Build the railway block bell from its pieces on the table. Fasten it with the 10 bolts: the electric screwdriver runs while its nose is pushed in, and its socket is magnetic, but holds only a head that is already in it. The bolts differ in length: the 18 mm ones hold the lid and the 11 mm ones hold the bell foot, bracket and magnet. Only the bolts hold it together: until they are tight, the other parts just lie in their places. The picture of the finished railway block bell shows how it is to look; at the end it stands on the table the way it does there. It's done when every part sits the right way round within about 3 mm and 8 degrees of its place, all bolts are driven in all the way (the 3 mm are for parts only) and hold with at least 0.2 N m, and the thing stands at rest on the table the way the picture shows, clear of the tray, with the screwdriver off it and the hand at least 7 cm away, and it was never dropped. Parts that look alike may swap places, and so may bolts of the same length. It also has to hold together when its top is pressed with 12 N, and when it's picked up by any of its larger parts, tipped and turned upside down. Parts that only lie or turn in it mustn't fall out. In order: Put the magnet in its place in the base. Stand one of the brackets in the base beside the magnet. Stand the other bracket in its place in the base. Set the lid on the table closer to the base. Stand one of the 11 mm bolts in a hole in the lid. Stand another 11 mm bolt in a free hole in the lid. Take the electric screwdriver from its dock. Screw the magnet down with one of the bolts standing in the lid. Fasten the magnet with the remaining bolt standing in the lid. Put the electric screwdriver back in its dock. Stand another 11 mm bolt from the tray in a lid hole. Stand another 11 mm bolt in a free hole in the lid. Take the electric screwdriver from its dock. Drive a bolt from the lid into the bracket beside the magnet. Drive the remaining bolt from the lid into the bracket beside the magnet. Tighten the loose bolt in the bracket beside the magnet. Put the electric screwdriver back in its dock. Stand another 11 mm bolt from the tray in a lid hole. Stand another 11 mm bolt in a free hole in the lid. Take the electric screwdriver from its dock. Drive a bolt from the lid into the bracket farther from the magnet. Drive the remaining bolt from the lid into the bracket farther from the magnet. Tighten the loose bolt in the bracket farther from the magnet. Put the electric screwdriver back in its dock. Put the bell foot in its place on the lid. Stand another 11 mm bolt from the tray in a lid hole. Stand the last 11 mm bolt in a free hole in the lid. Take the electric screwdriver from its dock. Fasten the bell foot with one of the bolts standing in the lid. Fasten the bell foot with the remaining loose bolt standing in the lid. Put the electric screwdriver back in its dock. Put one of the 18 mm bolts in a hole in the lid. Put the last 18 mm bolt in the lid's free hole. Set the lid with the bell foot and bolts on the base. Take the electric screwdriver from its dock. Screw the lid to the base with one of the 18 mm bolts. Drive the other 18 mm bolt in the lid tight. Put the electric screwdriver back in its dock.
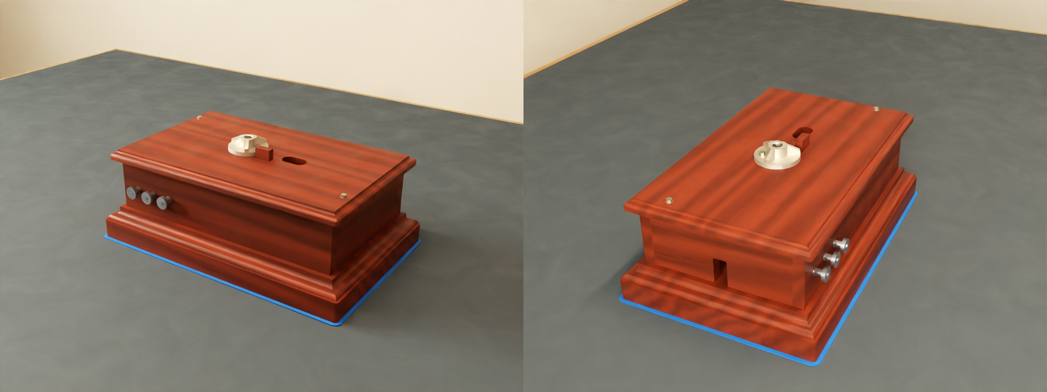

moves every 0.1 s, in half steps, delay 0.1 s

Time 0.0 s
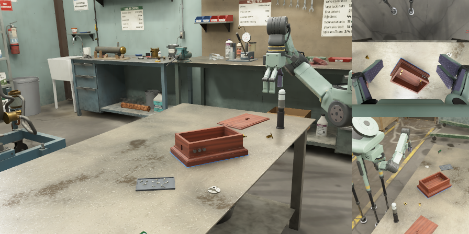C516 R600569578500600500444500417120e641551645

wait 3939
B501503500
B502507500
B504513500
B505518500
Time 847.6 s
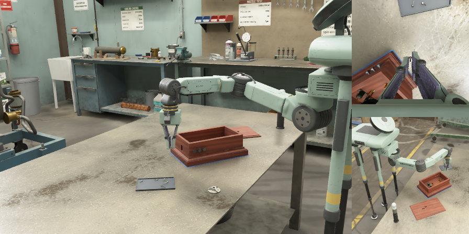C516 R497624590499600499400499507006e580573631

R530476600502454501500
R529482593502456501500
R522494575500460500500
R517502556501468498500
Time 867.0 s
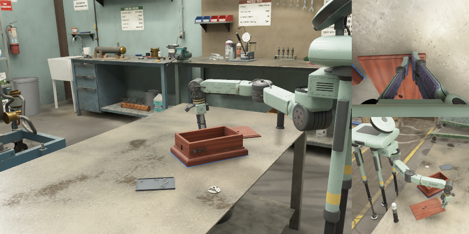C516 R536644695512599500487502599006e605584645

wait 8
R500500500500500500515
R500500500500500500506
hold
hold
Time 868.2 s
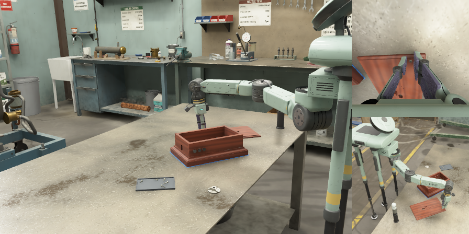C516 R536644695512599500487502599014e605584645

hold
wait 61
R500496500
R500490500
R500482496500496500500
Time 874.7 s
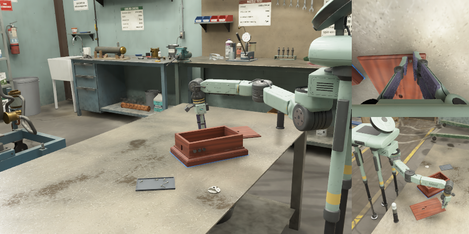C516 R536644695512599500487502599012e605583645

R496470488499490502500
R492454477497482501500
R486442465497474501500
R478434446496466500500
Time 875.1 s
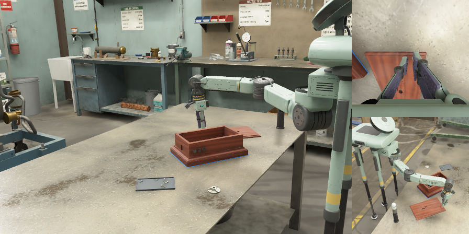C516 R536637692511599500479502598012e606580645

R475434432495460502500
R470442422495458502500
R470454418495460502500
R466460410496460500500
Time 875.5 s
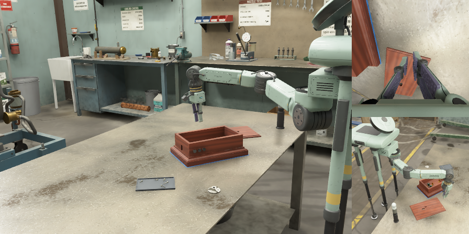C516 R530624679510600501453504588012e608573645

R467468412496462500500
R464472409495462502500
R463476408495462502500
R463482406496464500500
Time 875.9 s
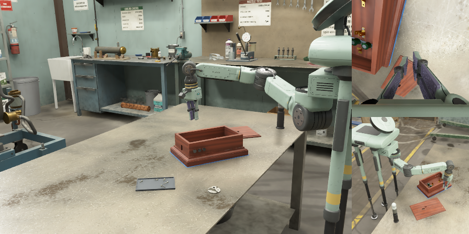C516 R523616659508600501429505570012e606569643

R464488405496464500500
R464492405497464503500
R463492402497464503500
R463492402496464500500
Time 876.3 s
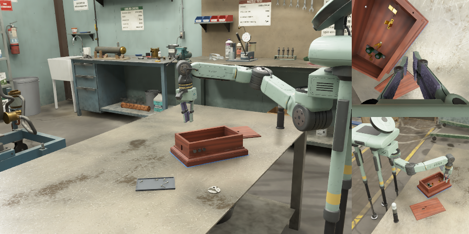C516 R514613636507600501411505545012e598567640

R464494400496462500500
R464498405497464503500
R463502406497464503500
R463506406497464501500
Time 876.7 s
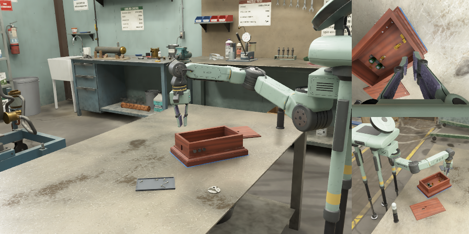C516 R507612617506600500403505522012e591567636

R463510406497464501500
R464512405499464504500
R464516405499464504500
R466520405497462501500
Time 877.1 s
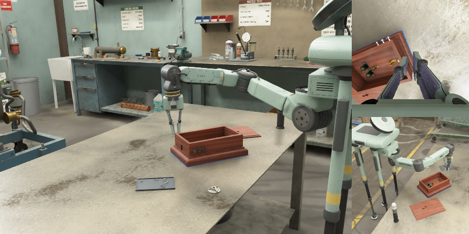C516 R499614597504600501400504495012e579568630

R466526405497462501500
R465530407499462504500
R466532412499462504500
R467540414497460503500
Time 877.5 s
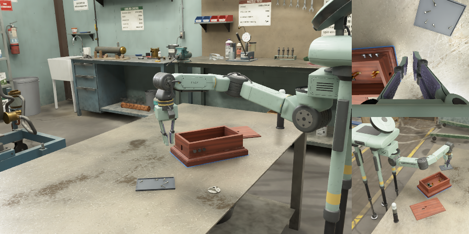C516 R492619576503600501406503467012e568571620

R468548421499460504500
R471560426499458504500
R476566439499460502500
R482570452499466502500
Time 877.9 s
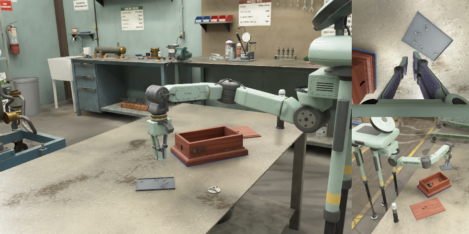C516 R485629559501600500420501440012e558577610

R490560470499476502500
R496544483499486502500
R498530493
R499518497499498502500
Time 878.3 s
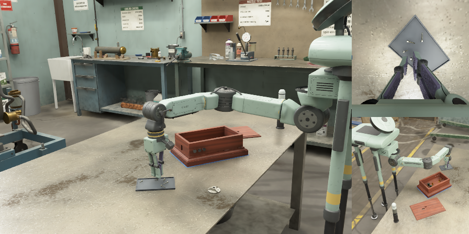C516 R482642551501600500434501425012e554584606

R500508500
hold
R500500500
hold
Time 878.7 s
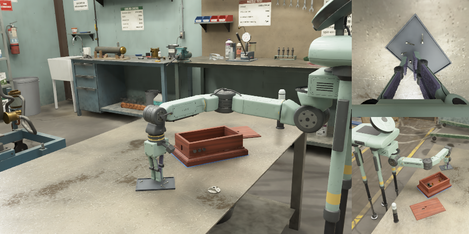C516 R482645551500600500434500425012e554585606

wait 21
R500502500
R500506500
R500510500497502501500
R500510500
R500506500
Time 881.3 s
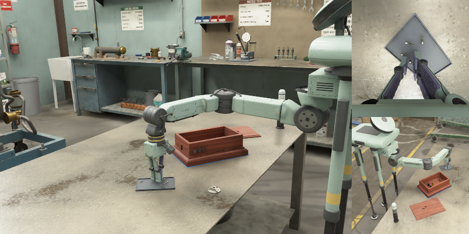C516 R482646551500600499434499425012e554586606

hold
R500502500
R500502500500500500488
hold
hold
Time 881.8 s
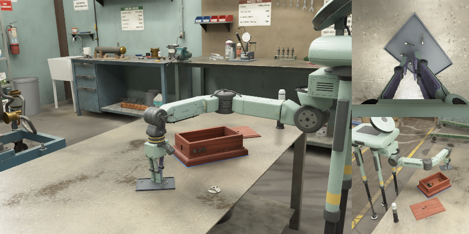C516 R482647551499600499434499425011e554586607

hold
hold
hold
hold
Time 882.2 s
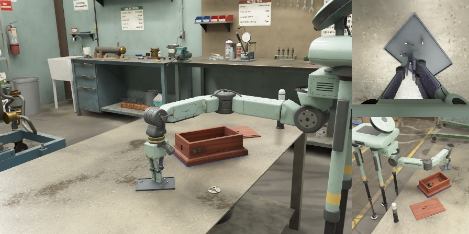C516 R482647551499600499434499425006e554586607

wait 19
R500498500
R499496502
R502490507500502500500
R507486516500504500500
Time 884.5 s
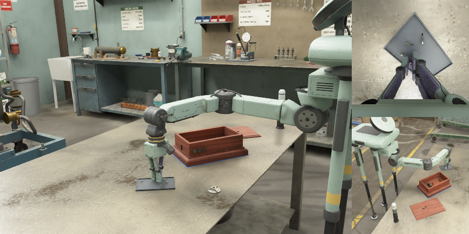C516 R482646551499600499433499425006e554586607

R514478531500510500500
R517472550500516500500
R525466570500522500500
R532464583500526500500
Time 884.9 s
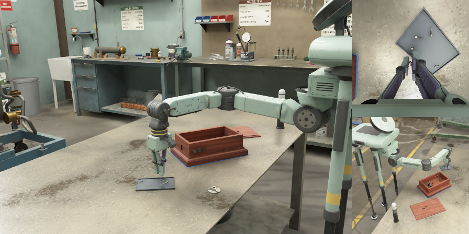C516 R485641559499600499427499432006e558584612

R534462588499526497500
R533462588499526497500
R534462590501528498500
R535462593503530499500
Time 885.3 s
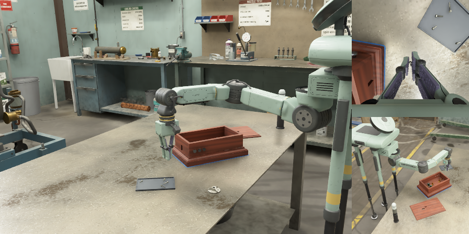C516 R493633578499600499415498448006e569579624

R534462590500528500500
R534462590500528500500
R534462588501528498500
R532464583501526498500
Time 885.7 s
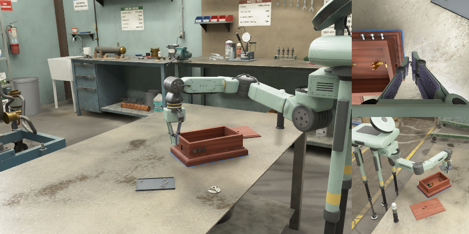C516 R500624598498600499405498467006e582575633

R526476570500522500500
R520488555500518500500
R512500535501510498500
R506510517501506498500
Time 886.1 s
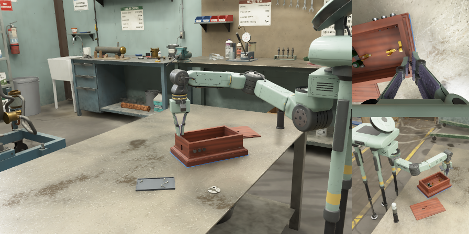C516 R505620613499600499402499482006e592572638

R502512507
hold
R500502500
hold
hold
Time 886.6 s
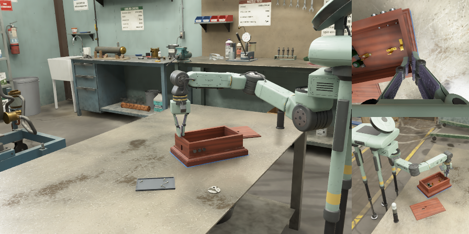C516 R506622613499600499401499484006e592573639

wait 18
R500502500
R500504500502498501500
R500504500
R500504500501498498515
R500504500501498498508
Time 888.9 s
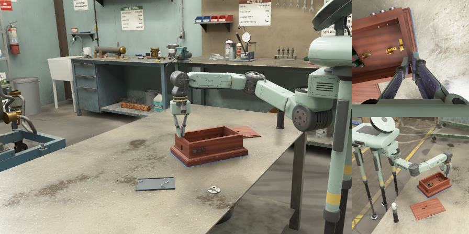C516 R506622614499600500401499483006e592573639

hold
hold
R500500500
R500498500
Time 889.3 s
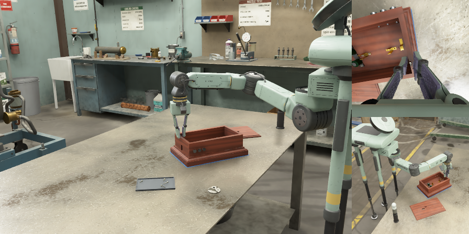C516 R506623614500600501402500482014e592573639

R500494500
R500488500500502500500
R500482500501508503500
R500480500507520505500
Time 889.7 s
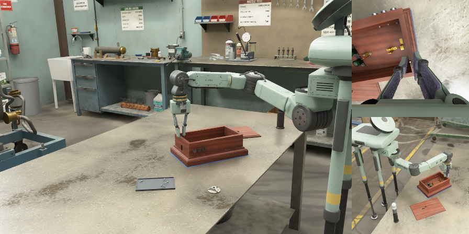C516 R506621613500600501401500483014e592572638

R500482500512534509500
R500488500516550513500
R500496500517562517500e511478498
R501500498519570522500
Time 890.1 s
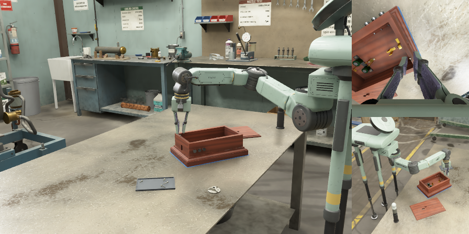C516 R506618614492599514402490519014e594567638

R500502500520572525500
R500502500519572529500
R501504498515572534500
R503502499513572539500e498484493
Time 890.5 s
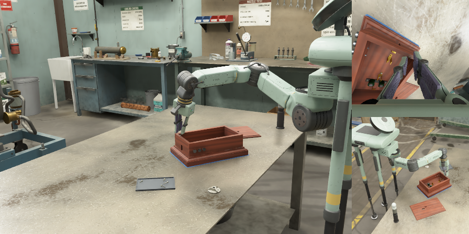C516 R506618613485594531425469558014e595562636

R500502500514570542500
R500502500512568546500
R501502498509566549500
R501502498508564552500
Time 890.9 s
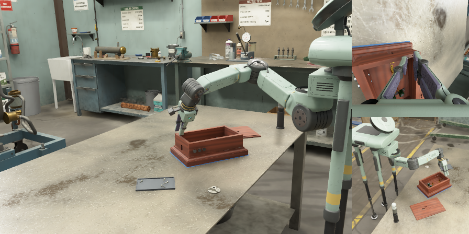C516 R506619613477584550477446581014e594558635

R500502500509560555500e479508492
R500500500507558559500
R500502500504556562500
R501502498503552563500
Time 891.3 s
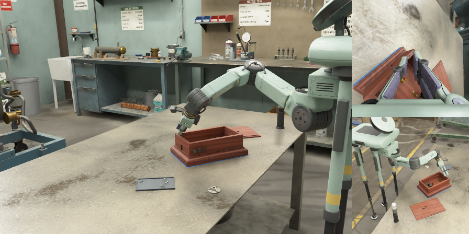C516 R506619613470567567544447573014e589560633

R501502498504548566500
R501500498504544568500
R501502498501540565500e472516489
R501506498500532556500e474502484
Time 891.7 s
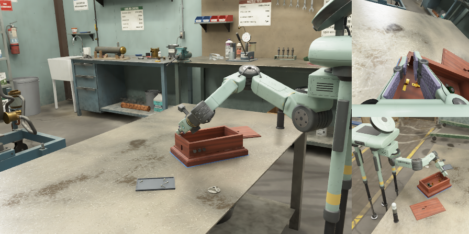C516 R506619613465552578581474553014e585564632

R503510499502524544500e476500484
R500512500501516530500e480498484
R500512500501508515500e488492487
R500510500500504504500
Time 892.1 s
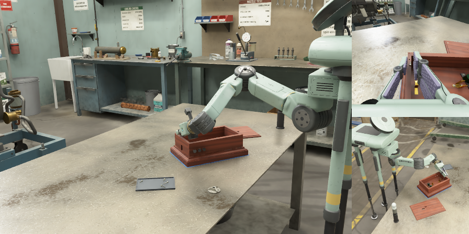C516 R506621613465541584592499539014e580565629

R500508500
hold
R500502500
hold
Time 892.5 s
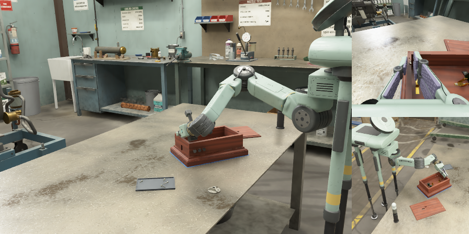C516 R506623613465541585592499538014e579565628

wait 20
R500500500500500500497
R500502500500500500507
R500504500
hold
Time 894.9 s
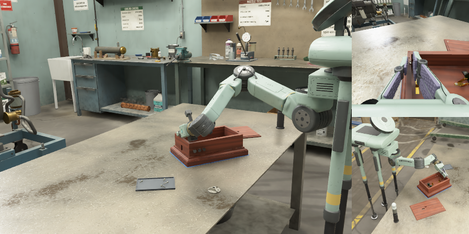C516 R506623613465541585592499538011e579565628

hold
R500500500500500500489
hold
hold
hold
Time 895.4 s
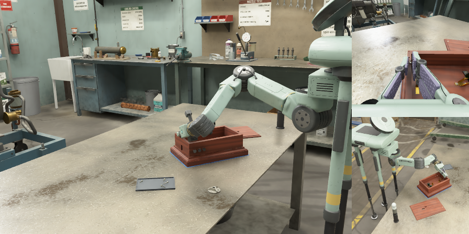C516 R506623613465541585592499538007e579565628

hold
hold
hold
hold
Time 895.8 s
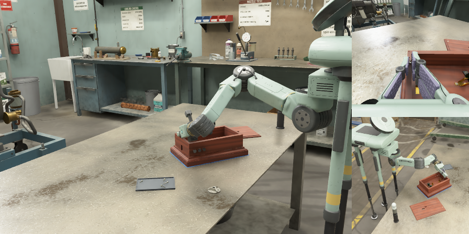C516 R506623613465541585592499538006e579565628

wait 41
R500496500
R502488501
R506478502497502503500
R513468509490504505500
R525458518481508510500
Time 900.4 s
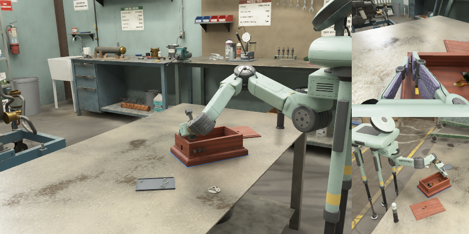C516 R507621613465541584593501538006e580564628

R539452528475512516500
R556454539469516520500e593488547
R569464548464518520500
R576476553465520519500
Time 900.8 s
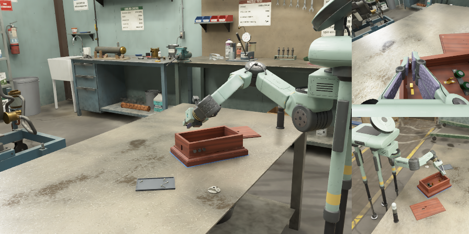C516 R515611619467553578594517528006e595561636

R580484559466522517500
R580492559466520515500
R584498560466522515500e633514517
R583502558469522514500e630506503
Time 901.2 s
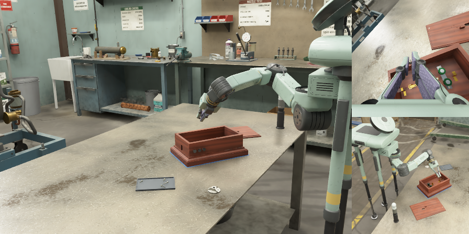C516 R532607631470568567594534508006e622566645

R583506558470522512500
R583512558470522510500
R586514561470524510500
R585516558471524508500
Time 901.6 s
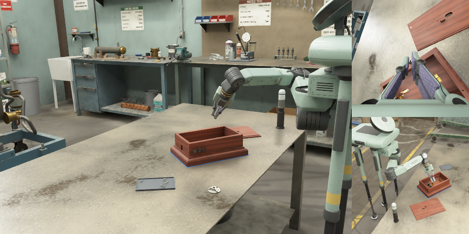C516 R550609643473580554589542483006e649572646

R586520559472526506500
R585522558472526506500
R583526558472526506500
R581528557473526504500
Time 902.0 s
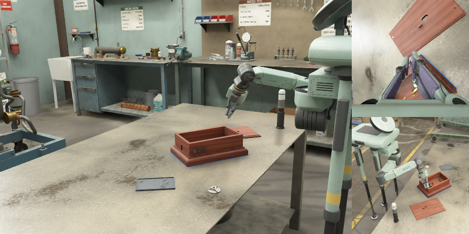C516 R571613658476589539580541455006e674586639

R578530554473528503500
R577532551473528503500
R577538551474528501500
R577546551472530500500
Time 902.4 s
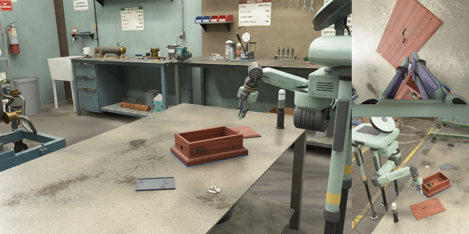C516 R586619668480594526569533435006e682592634

R571550549473530498500
R566556545471532497500
R558560539474530496500
R544558530478526496500
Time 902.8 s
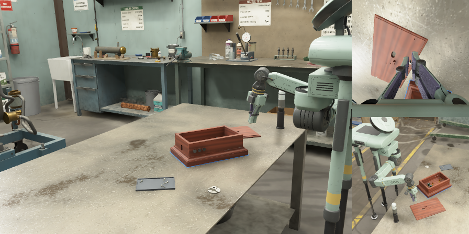C516 R602630679484598509552516416006e686597631

R528548517484518496500
R515536510491512496500
R507526505
R501514503
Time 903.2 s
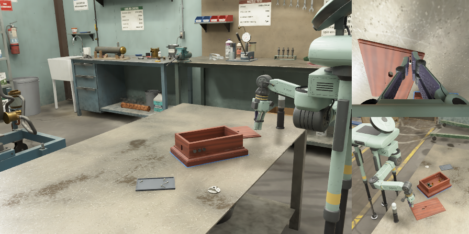C516 R609640683487599498539503408006e686601631

R500506500500500500500
hold
hold
hold
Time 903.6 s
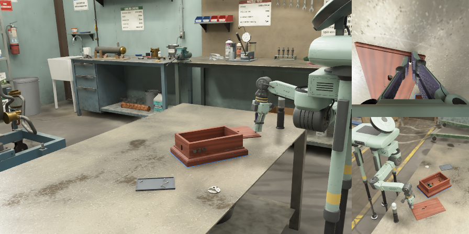C516 R609642683487599498538503408006e686602631

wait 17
R501500503
R501502503499500502500
hold
hold
hold
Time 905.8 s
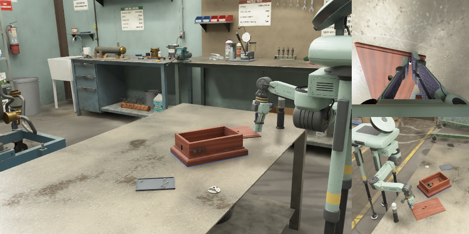C516 R609643684486599497538503408006e686603630

hold
R500506500
R500510500
hold
hold
